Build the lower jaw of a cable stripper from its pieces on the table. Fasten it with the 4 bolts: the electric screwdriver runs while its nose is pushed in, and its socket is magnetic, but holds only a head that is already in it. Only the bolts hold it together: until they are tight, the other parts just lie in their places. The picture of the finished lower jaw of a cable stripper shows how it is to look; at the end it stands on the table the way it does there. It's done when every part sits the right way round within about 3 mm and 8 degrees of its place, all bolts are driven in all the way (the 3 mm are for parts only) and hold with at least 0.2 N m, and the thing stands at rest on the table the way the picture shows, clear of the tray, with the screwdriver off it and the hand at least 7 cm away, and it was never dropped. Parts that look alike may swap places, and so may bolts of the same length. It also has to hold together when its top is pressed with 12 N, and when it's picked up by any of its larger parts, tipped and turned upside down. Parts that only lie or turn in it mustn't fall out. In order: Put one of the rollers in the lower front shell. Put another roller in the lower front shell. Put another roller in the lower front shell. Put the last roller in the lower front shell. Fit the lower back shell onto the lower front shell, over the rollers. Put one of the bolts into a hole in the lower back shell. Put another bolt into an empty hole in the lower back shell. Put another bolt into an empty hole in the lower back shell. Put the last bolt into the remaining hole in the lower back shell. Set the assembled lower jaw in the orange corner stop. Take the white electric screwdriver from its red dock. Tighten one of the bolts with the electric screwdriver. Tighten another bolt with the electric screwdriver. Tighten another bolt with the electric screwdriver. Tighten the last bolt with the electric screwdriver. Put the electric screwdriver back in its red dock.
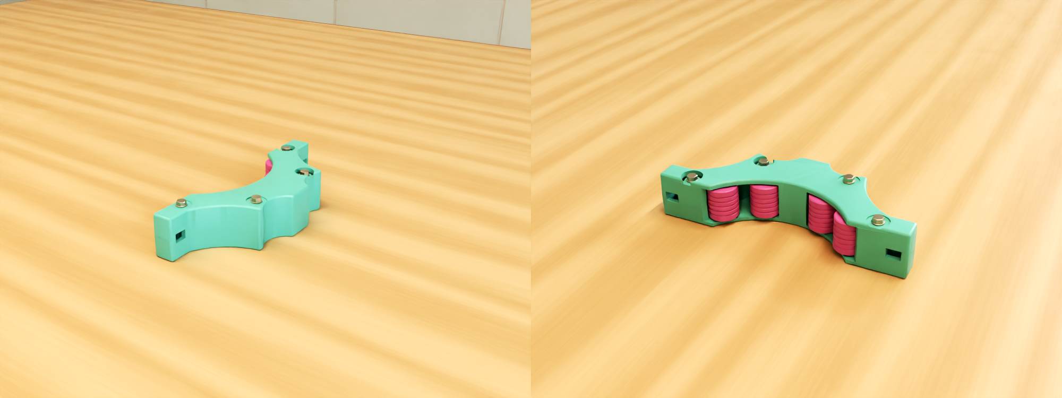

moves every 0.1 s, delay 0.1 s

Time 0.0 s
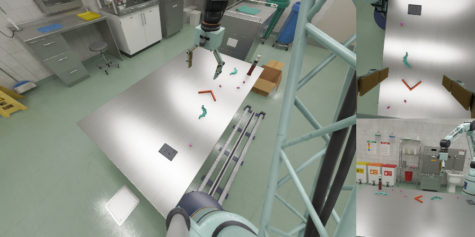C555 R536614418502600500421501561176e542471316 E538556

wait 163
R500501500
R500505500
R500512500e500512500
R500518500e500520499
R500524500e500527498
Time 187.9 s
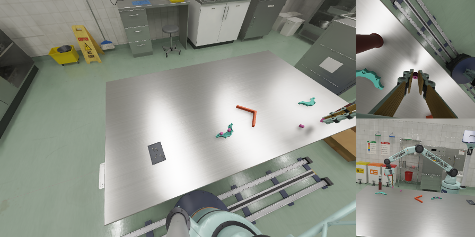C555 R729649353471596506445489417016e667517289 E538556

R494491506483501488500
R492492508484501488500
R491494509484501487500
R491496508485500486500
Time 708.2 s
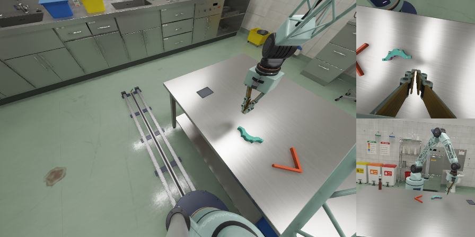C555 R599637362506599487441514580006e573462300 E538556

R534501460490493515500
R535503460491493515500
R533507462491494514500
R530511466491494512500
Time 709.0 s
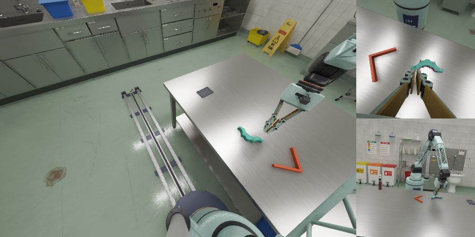C555 R624645332472589465425502566006e607474301 E538556

R500510499
hold
R500500500
hold
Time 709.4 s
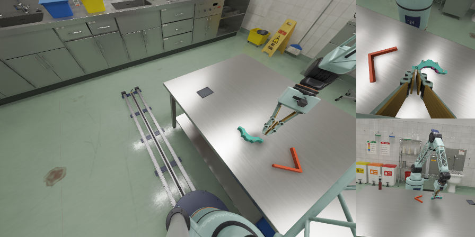C555 R625648332471588462423502564006e611479305 E538556

hold
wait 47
R499500499
R498501498
R497501497
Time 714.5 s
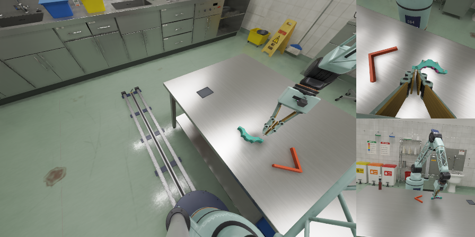C555 R625648332471588462423503564006e610479305 E538556

R497501497501500499500
R496501496
R496501496501500499500
R496501496501500498500
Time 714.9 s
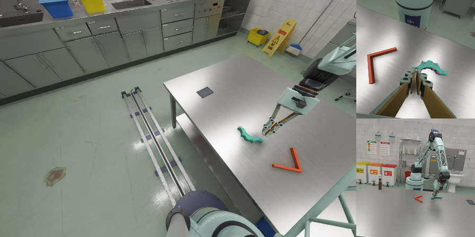C555 R623649330472589463423503564006e610478304 E538556

R497501496
R497503497
R498504498
R499502499
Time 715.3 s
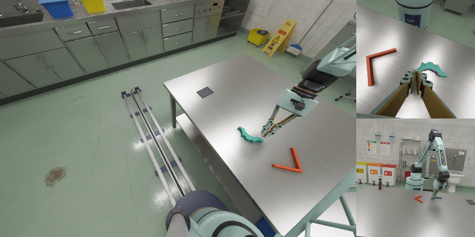C555 R622650329474590464423504564006e608476303 E538556

R500501500
R500502501
hold
R500501500
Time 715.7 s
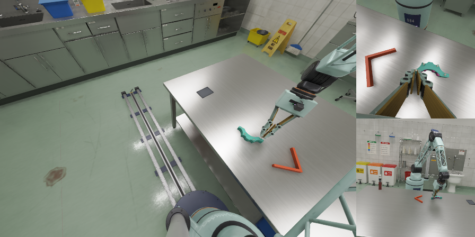C555 R622650328474589464423504564006e608477304 E538556

hold
R500501499
R500501500
R500501500
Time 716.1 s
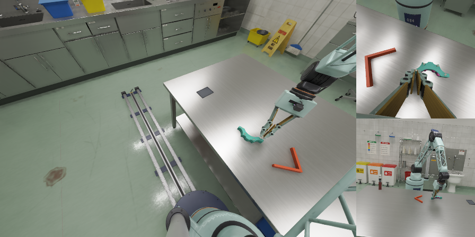C555 R622651328474589464423504564006e609477304 E538556

R500501500
R500501500
hold
hold
R500501500
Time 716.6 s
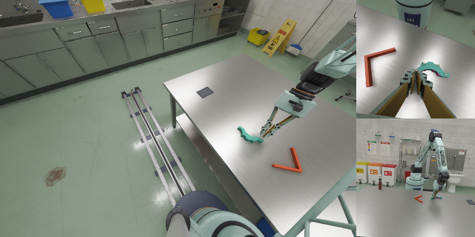C555 R622651328474589464423504564006e609477304 E538556

hold
R500501500
hold
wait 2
R500501500
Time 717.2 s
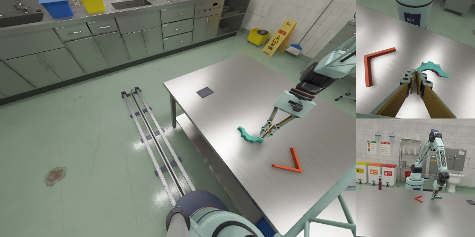C555 R622652328474589464423504564006e609478305 E538556

hold
R500501500
hold
R500501500
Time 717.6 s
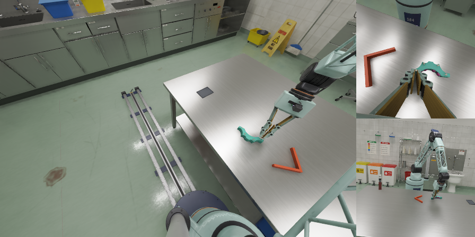C555 R622652328474589464423504564006e609478305 E538556

R500502500
R500503500
R500500500
hold
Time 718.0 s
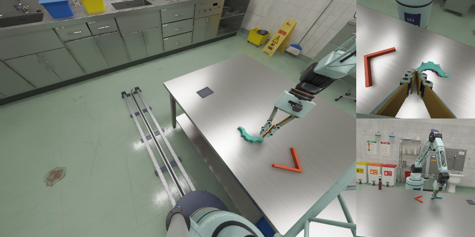C555 R622652329474589463423504564006e609478305 E538556

hold
hold
hold
hold
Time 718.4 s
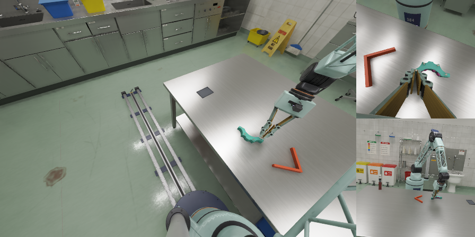C555 R622652328474589464423504564006e609478305 E538556

hold
hold
hold
R500499500
